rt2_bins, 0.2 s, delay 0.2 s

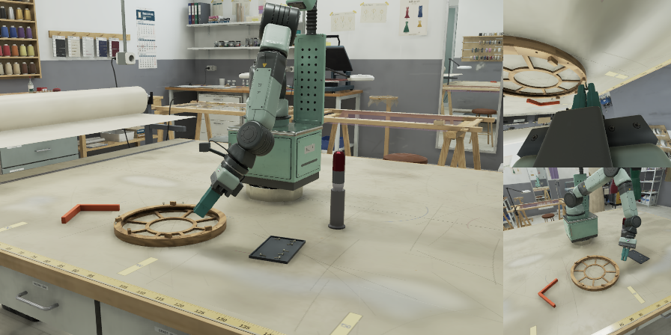R 520 86 95, 39 -48 -79, 77 64 -1, 6. Camera 1460 827 465, -83 -52 -22, -53 85 0

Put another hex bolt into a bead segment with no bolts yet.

0 137 110 127 113 113 144 254
